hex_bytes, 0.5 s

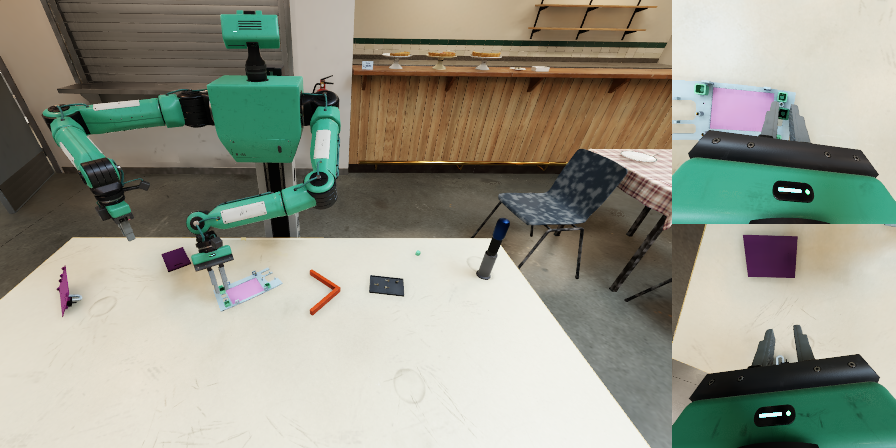R -640 571 768, 0 100 0, 74 0 -67, 28. L -343 695 665, 25 85 -46, -86 -2 -52, 16. Base. Camera 1510, 1 56 83, 100 -1 0

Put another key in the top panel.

8058027FF800800800BF17A88058AC83B7E4801FFF800800800
